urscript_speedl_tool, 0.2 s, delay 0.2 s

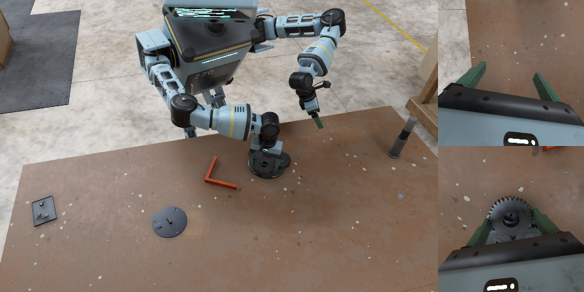R 171 1022 859, -1 100 -5, -96 0 28, 87. L 419 964 1075, 50 86 -4, -7 -1 -100, 101. Base. Camera 1078, -1 73 69, 100 1 0

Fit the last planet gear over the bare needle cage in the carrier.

speedl(in_tool([-0.006, 0.004, 0.017, 0.01, 0.09, -0.02]), a=5) # right
rq_move(80) # right
speedl(in_tool([0.000, 0.000, 0.000, 0.00, 0.00, 0.00]), a=5) # left
rq_move(20) # left
set_base([0.000, 0.000, 0.00])
